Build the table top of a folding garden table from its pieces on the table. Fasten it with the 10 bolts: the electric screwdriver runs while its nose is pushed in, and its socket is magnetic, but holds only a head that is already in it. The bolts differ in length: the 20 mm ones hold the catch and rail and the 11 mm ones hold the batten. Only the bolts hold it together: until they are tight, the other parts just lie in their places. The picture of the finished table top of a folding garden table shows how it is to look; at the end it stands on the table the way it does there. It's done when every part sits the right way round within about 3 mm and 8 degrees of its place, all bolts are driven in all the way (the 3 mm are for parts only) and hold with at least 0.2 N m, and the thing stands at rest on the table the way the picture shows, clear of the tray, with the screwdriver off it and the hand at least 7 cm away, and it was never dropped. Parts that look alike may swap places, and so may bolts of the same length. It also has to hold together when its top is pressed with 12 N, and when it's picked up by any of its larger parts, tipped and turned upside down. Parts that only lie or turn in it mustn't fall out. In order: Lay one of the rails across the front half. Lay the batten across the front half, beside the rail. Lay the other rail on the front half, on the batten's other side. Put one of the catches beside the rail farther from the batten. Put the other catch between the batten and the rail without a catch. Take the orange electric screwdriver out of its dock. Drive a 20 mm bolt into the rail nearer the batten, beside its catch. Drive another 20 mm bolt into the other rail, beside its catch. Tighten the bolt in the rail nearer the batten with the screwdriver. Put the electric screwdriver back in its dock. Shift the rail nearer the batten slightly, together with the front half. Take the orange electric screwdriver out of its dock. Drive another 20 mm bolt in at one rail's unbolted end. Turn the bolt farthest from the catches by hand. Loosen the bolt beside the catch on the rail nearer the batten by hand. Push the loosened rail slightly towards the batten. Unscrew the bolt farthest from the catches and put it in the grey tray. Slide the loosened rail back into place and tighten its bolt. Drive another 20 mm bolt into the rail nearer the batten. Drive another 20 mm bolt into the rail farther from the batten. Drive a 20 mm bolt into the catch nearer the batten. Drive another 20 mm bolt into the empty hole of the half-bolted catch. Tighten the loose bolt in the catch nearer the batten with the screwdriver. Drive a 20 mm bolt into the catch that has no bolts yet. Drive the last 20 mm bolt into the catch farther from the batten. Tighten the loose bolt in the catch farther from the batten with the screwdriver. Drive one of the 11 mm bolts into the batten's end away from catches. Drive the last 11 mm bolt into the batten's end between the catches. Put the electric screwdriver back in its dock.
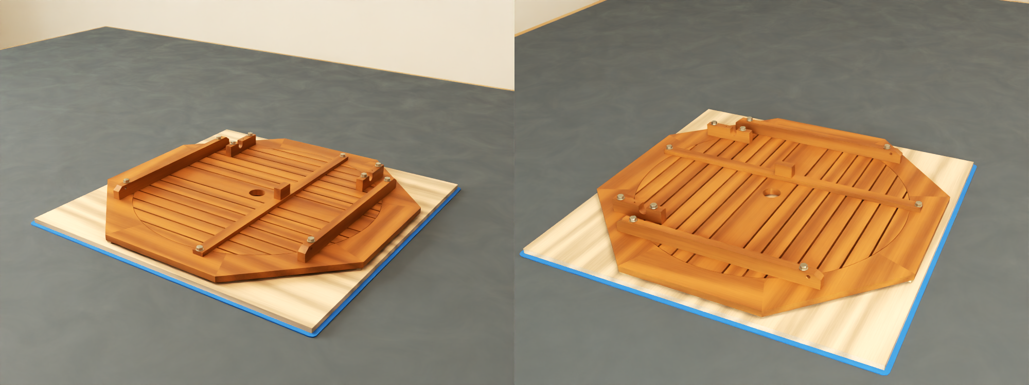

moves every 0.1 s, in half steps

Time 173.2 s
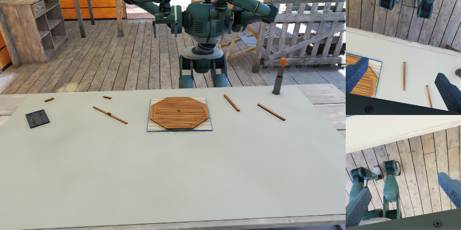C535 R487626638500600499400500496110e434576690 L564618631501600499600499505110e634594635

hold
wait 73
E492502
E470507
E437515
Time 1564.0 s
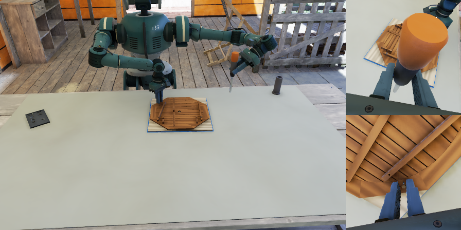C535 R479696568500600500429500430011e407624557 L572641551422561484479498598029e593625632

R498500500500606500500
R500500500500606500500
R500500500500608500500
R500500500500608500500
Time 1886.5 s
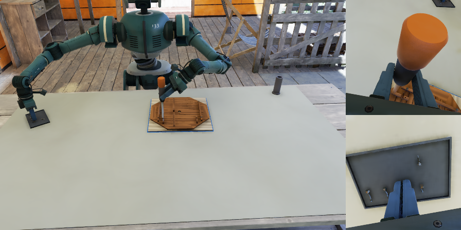C535 R315702538500600500561500421002e330635611 L484658520423562483478499598029e566649590

L500500500
L500502500
L500506502
L500508502
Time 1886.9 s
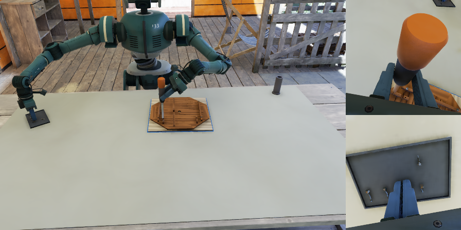C535 R315702538500600500561500421002e330635611 L484660520423562483478499598029e566650590

L500508500
L500508500
L500508502
L500508502
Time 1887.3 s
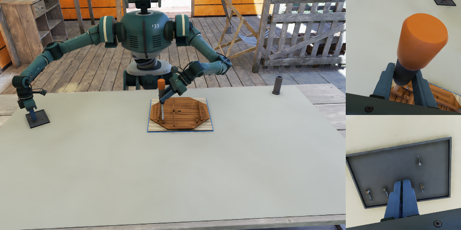C535 R315702538500600500561500421002e330635611 L484662520423562483478499598029e566650591

L500508500
L500508500
L500508500
L500508500
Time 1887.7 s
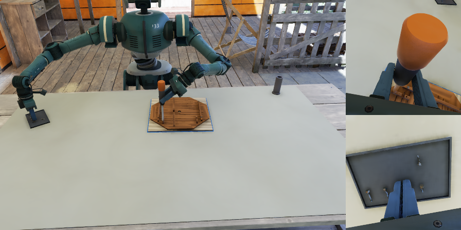C535 R315702538500600500561500421002e330635611 L484663520423561483478499598029e566651591

L500508500
L500498500
hold
hold
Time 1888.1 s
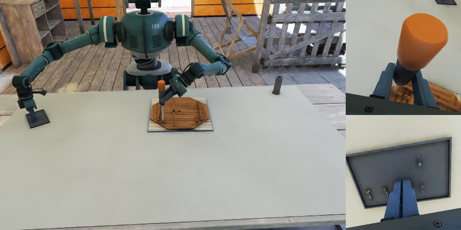C535 R315702538500600500561500421002e330635611 L484663520423562483478499598029e566651591

hold
hold
hold
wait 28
L500504500
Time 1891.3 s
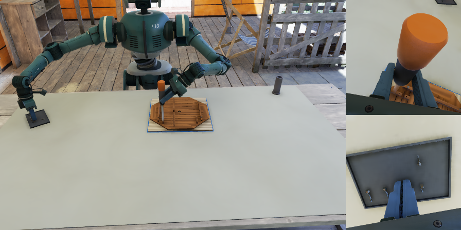C535 R315702538500600500561500421002e330635611 L484663520423562483478499598029e566651591

L500508500
L500512500
L500512500
L500512500
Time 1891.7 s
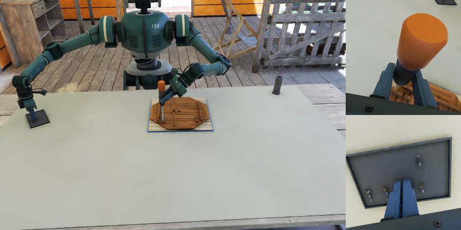C535 R315702538500600500561500421002e330635611 L484664520423561483478499598029e566651591

hold
hold
hold
L500512500
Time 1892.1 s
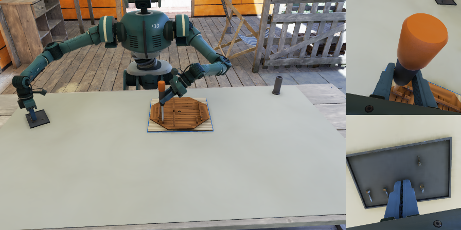C535 R315702538500600500561500421002e330635611 L484664520423561483478499598029e566652591

hold
L500512500
hold
L500512500
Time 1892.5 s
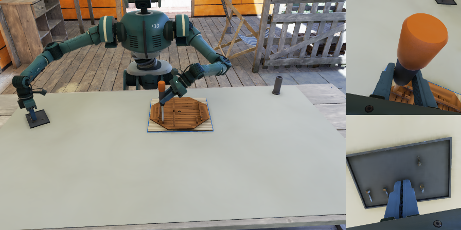C535 R315702538500600500561500421002e330635611 L484664520423561483478499598029e566652591

hold
hold
L500512500
hold
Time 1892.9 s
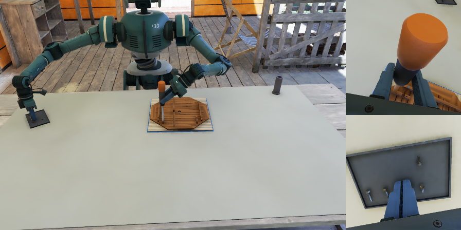C535 R315702538500600500561500421002e330635611 L484664520423561483478499598029e566652591

hold
hold
hold
hold
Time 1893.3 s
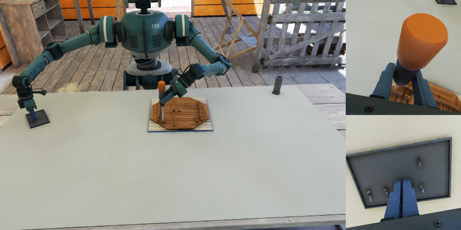C535 R315702538500600500561500421002e330635611 L484664520423561483478499598029e566652592

hold
hold
hold
hold
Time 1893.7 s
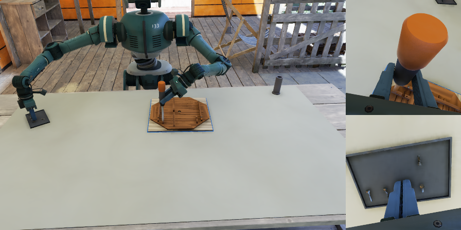C535 R315702538500600500561500421002e330635611 L484664520423561483478499598029e566652592

hold
hold
hold
hold
